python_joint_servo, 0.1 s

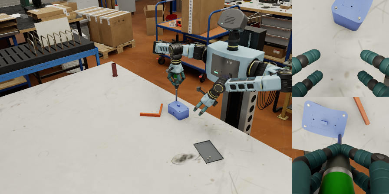R joints 96 53 -74 123 -74 105 -27, 363 -164 194, -1 1 -100, 17 -98 -1, 0, tips 20 -4 125, 19 5 126, -19 10 128, -19 -15 130. L joints 119 50 -120 129 -78 43 -93, 389 51 106, 13 -48 -87, -97 -26 0, 54, tips 19 35 118, 19 -35 118, -19 -35 118, -19 35 118. Torso joints 568. Base. Camera 1352 833 929, -52 -69 -51, -78 63 -6
right.servo_j([1.683, 0.918, -1.288, 2.150, -1.290, 1.839, -0.464])
right.gripper.move(0.000)
right.move_thumb(0.020, -0.004, 0.125)
right.move_index(0.019, 0.005, 0.126)
right.move_middle(-0.019, 0.010, 0.128)
right.move_ring(-0.019, -0.015, 0.130)
left.servo_j([2.074, 0.867, -2.090, 2.251, -1.368, 0.757, -1.619])
left.gripper.move(0.054)
left.move_thumb(0.019, 0.035, 0.118)
left.move_index(0.019, -0.035, 0.118)
left.move_middle(-0.019, -0.035, 0.118)
left.move_ring(-0.019, 0.035, 0.118)
torso.move(0.568)
base.move(0.000, 0.000, 0.000)

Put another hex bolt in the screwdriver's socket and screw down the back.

right.servo_j([1.661, 0.939, -1.299, 2.171, -1.315, 1.812, -0.472])
right.move_thumb(0.018, 0.010, 0.117)
right.move_index(0.019, -0.022, 0.107)
right.move_middle(-0.019, -0.022, 0.105)
right.move_ring(-0.019, 0.022, 0.104)
left.servo_j([2.074, 0.864, -2.086, 2.245, -1.359, 0.762, -1.624])
left.move_index(0.019, -0.036, 0.118)
torso.move(0.567)
